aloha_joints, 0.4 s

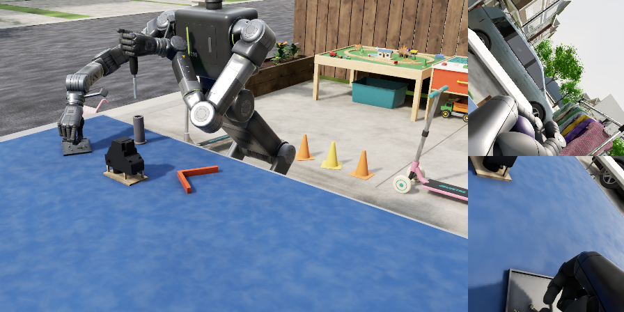R joints 46 50 -55 97 61 -52 2, 507 -218 780, 0 0 -100, 80 60 0, 0, tips 18 37 107, 18 57 108, 7 44 75, -10 40 66, -21 39 59. L joints 39 -8 -75 128 -51 -84 134, 346 -159 1150, 56 -82 14, -80 -58 -14, 0, tips 37 -64 103, 20 -34 72, 6 -33 71, -9 -30 67, -22 -31 61. Torso joints 270. Base. Camera 1397 1328 1423, -69 -62 -38, -66 75 0
[0.688, -0.146, -1.305, 2.227, -0.896, -1.466, 2.345, 0.00, 0.037, -0.064, 0.103, 0.020, -0.034, 0.072, 0.006, -0.033, 0.071, -0.009, -0.030, 0.067, -0.022, -0.031, 0.061, 0.799, 0.880, -0.965, 1.701, 1.059, -0.907, 0.032, 0.00, 0.018, 0.037, 0.107, 0.018, 0.057, 0.108, 0.007, 0.044, 0.075, -0.010, 0.040, 0.066, -0.021, 0.039, 0.059, 0.270, 0.000, 0.000, 0.000]

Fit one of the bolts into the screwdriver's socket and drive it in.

[0.689, -0.148, -1.303, 2.229, -0.890, -1.470, 2.337, 0.00, 0.035, -0.066, 0.102, 0.021, -0.046, 0.057, 0.005, -0.044, 0.060, -0.011, -0.041, 0.052, -0.022, -0.041, 0.046, 0.774, 0.862, -0.975, 1.670, 1.032, -0.871, 0.019, 0.00, 0.017, 0.037, 0.106, 0.018, 0.057, 0.108, 0.007, 0.044, 0.075, -0.010, 0.041, 0.066, -0.021, 0.039, 0.060, 0.270, 0.000, 0.000, 0.000]
